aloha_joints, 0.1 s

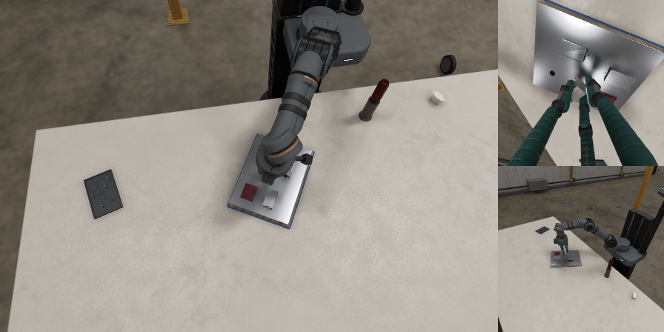R joints 14 14 44 61 -38 102 -2, 559 -265 75, -20 -3 -98, 82 55 -18, 28. Torso joints 593. Base. Camera 935 -365 1002, -40 4 -92, 14 99 -2
[0.245, 0.249, 0.775, 1.057, -0.670, 1.774, -0.036, 0.22, 0.593, 0.000, 0.000, 0.000]

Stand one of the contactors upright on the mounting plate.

[0.340, 0.290, 0.726, 1.112, -0.443, 1.752, -0.269, 0.16, 0.593, 0.000, 0.000, 0.000]
